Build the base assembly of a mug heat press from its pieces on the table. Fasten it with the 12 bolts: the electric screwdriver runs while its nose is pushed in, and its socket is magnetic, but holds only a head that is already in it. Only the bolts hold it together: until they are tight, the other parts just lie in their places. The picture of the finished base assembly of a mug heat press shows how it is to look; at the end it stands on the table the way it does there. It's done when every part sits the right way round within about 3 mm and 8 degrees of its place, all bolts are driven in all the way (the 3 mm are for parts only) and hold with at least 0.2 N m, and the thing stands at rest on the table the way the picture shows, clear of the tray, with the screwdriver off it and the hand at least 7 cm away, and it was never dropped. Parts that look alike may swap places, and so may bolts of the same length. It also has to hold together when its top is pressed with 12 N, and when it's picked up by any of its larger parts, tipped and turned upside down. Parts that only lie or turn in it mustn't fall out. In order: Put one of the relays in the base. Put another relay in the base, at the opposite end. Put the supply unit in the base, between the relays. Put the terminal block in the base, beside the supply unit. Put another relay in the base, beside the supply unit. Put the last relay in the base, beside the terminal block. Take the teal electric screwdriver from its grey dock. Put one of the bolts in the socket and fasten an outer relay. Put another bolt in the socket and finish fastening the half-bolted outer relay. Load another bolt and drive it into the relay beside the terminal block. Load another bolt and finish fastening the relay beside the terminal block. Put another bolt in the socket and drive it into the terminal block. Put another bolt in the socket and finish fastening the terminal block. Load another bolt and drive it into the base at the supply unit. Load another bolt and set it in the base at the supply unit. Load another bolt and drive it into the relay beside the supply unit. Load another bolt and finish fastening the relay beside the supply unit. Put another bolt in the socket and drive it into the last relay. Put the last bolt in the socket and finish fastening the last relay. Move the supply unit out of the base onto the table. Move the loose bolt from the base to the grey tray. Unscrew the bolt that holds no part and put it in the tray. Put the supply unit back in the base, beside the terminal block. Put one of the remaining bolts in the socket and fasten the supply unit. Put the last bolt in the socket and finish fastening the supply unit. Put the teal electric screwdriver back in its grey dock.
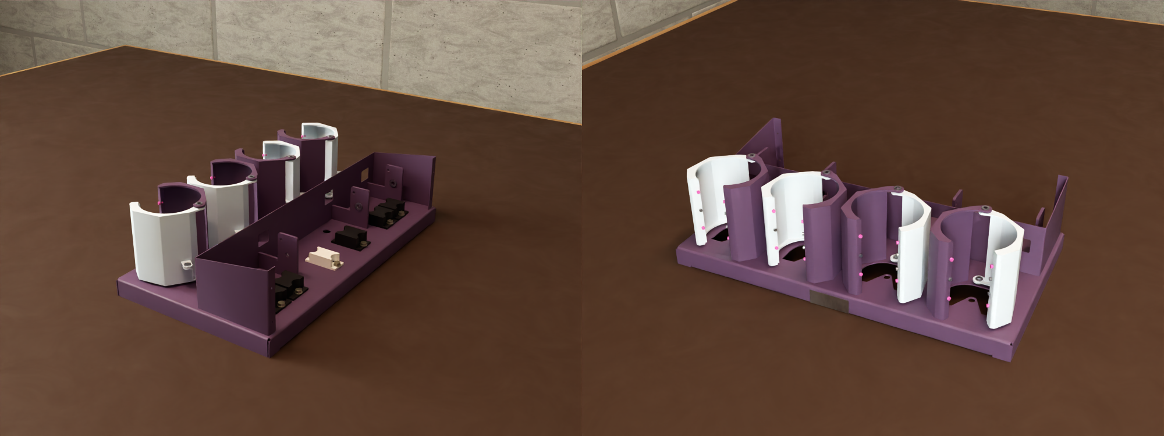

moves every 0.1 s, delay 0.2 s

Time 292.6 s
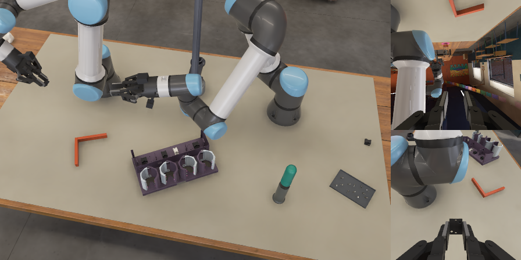C554 R347767503563576487485496401023 L428736465401510504496494400029

R543475472471480484500 L480498502
R543475473469482485500 L488500500
R543475473468484486500
R543475473468486486500 L499500500
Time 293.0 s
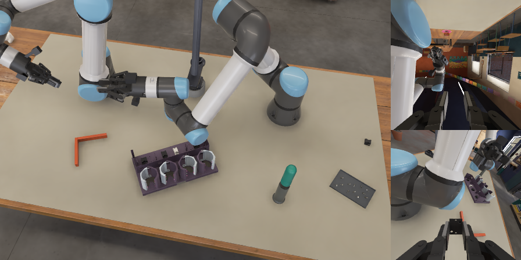C554 R365756491582555484512456411023 L417734466400501504496500400029

R543474473467488486500
R541474473466490486500
R541474473465492486500
R538476475467495487500
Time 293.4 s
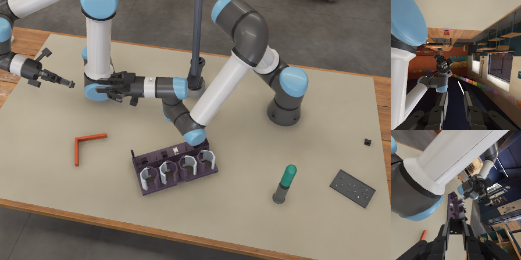C554 R384745479594530482516418445023 L417734466400500504496500400029

R533479478471498489500
R525483483477500491500
R518489488484500494500
R511494493491500496500
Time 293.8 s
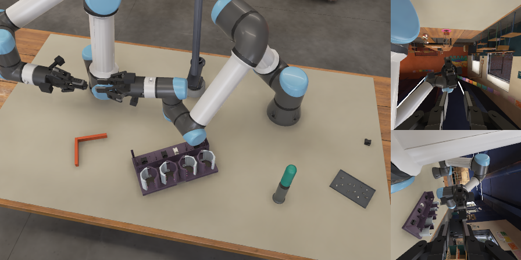C554 R400735469598506481504401488023 L417734466400500504496500400029

hold
hold
hold
hold
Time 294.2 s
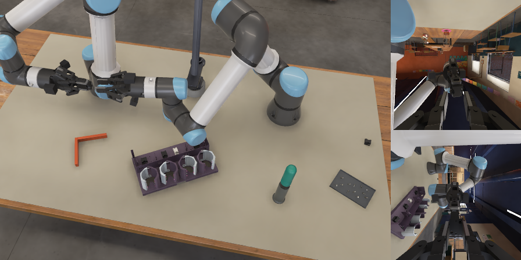C554 R403733467598499481499400499023 L417734466400500504496500400029

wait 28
L495499499500500499500
L488498498
L486498498
L487500499501500499500
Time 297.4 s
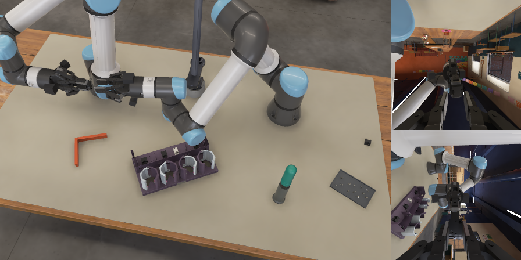C554 R403733467598499481499400499023 L415733466400501504496500400029

L491499500
hold
L499500500
L500500500500500501489
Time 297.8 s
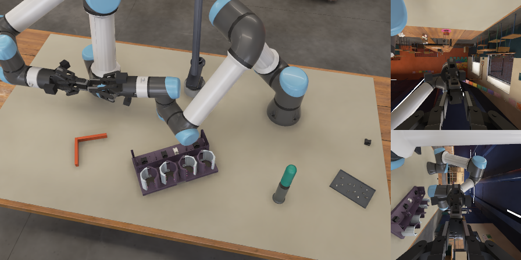C554 R403733467598499481499400499023 L410733466400502504496501400030

hold
hold
hold
L500500500500500500490
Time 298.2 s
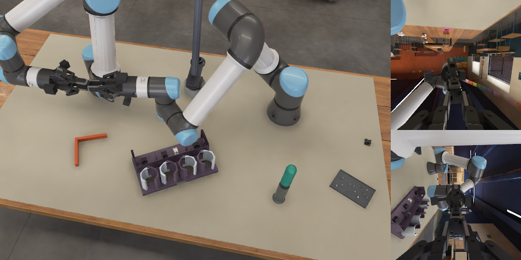C554 R403733467598499481499400499023 L410733466400501504496501400020

L500500500500500500490
L500500500500500500490
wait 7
R500500500499500500500
hold
hold
hold
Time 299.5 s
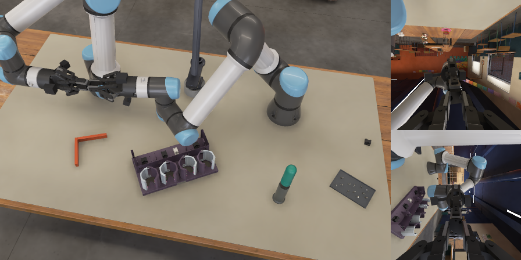C554 R403733467598499481499400500023 L410733466400501504496500400020

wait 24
R500500500500500500514
R500500500500500500513
hold
hold
hold
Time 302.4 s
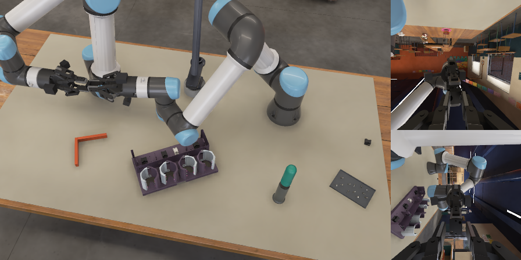C554 R403733467598499481499400500036 L410733466400501504496501400020

R494500501 L507500500500500499500
R484500503 L518501499
R482503500 L527508494501499492500
R487508494 L531519488502497481500
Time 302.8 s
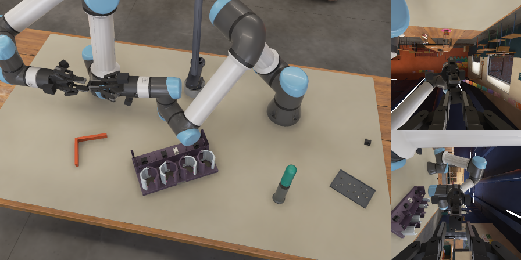C554 R401733467598499481499400500036 L413733466400501504496501400020

R504514485 L532530483503495470500
R524518477 L532539479504493461500
R537519473 L533542478504491457500
R539519474 L534542477503490456500
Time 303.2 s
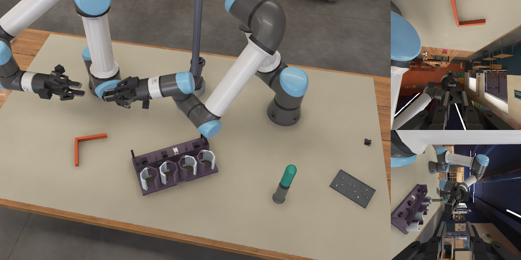C554 R400738463598499481499400500036 L425743460405532500502505400020

R535517477 L535541477503489456500
R530514480 L536541478502488456500
R521511485 L536540478500488457500
R514508490 L535539478499488457500
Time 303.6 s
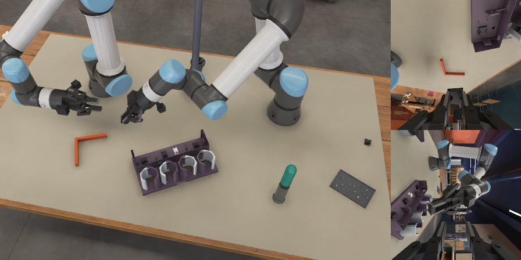C554 R415745452598499482499400500036 L439762449442581492519504402020

R508504495 L529537481499490464500
L520536485499492475500
L511535489498495486500
R500501500 L505535492499498494500
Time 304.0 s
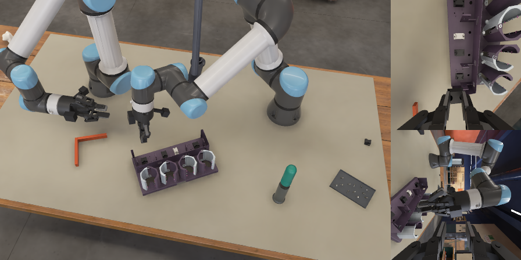C554 R421748448598499482499400500036 L453779441495599487533490406020

L501534495499500498500
L500531497
L500524498
L501518498
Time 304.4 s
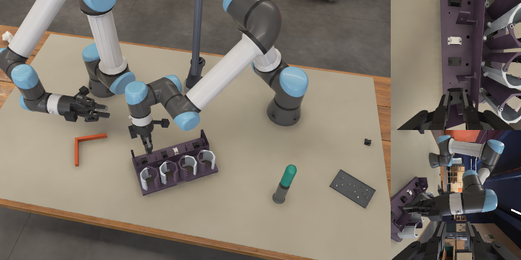C554 R421749448598499481499400500036 L456794438505599486534485407020

L500511499
hold
hold
hold
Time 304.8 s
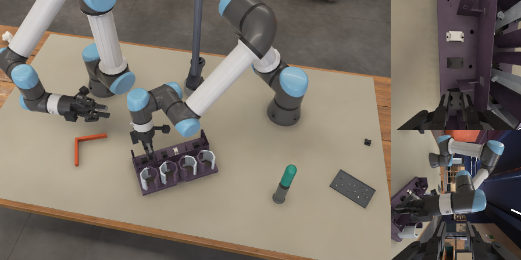C554 R421749448598499481499400500036 L456801437505599486534485407020

hold
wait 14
L501503500
L501505499501500500500
L501506499
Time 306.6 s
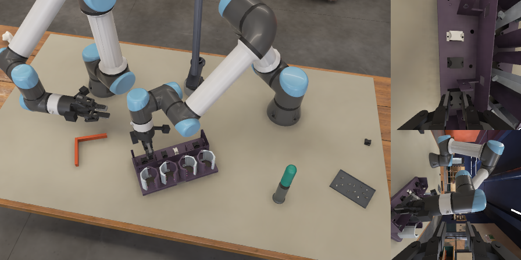C554 R421749448598499481499400500036 L456801437504599486534485407020

L500505499
L500504500
L501503500
L501503500
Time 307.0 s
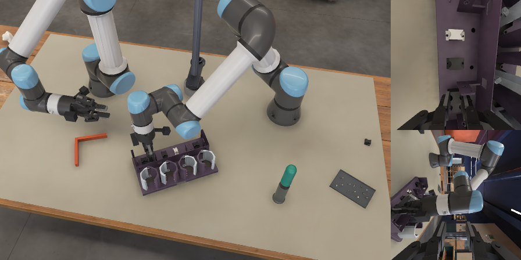C554 R421749448598499481499400500036 L456803437504599487534486407020

L500503500
L500503500
L500503500
hold
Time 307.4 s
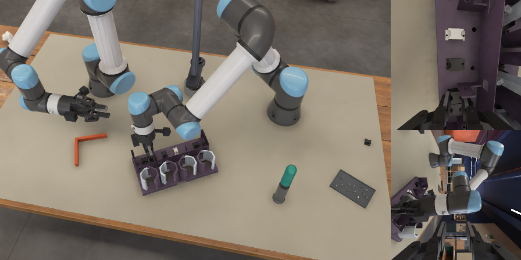C554 R421749448598499481499400500036 L456805437504599487534486407020

hold
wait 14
L500501500500500500509
L500501500499500500500
L500501500498500500500
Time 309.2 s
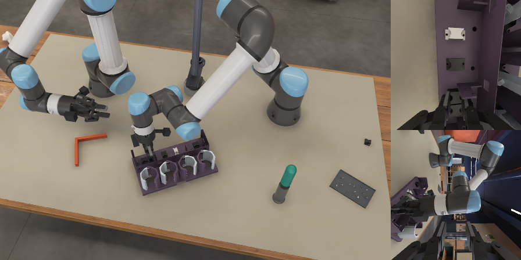C554 R421749448598499481499400500036 L456805437504599486534486407020

L500501501497500499500
L500501501497500499500
L500502500497500499500
L500501500498500499500
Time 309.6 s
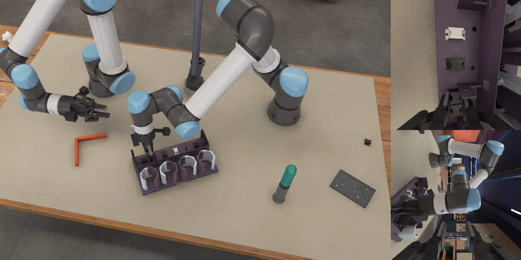C554 R421749448598499481499400500036 L456805437505598483534482408020

hold
L500501500500500500514
L500501500500500500505
hold
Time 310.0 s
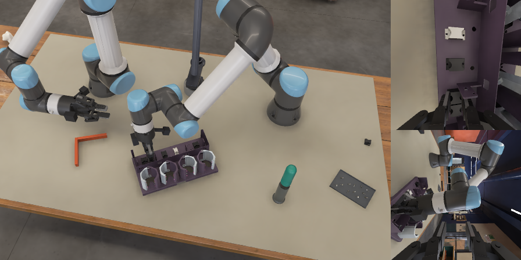C554 R421749448598499481499400500036 L456805437506598481534480408021

hold
hold
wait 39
L500497500
L500488502
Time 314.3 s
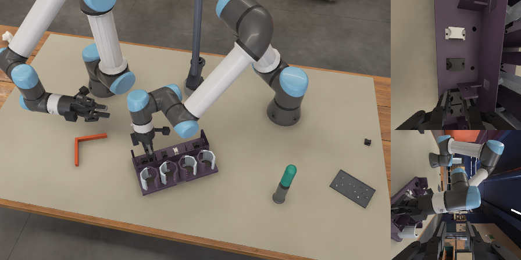C554 R421749448598499481499400500036 L456805437506598481534480408026

L499478504
L498469505
L500462504500499500531
L507456501500497501500
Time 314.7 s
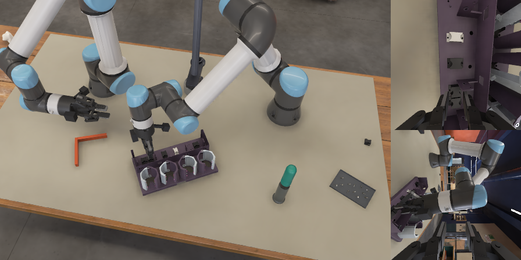C554 R421749448598499481499400500036 L456799438506598481534480408026

L517458497501493501500
L532474490501486502500
L545491484501481503500
L550498482500479504500
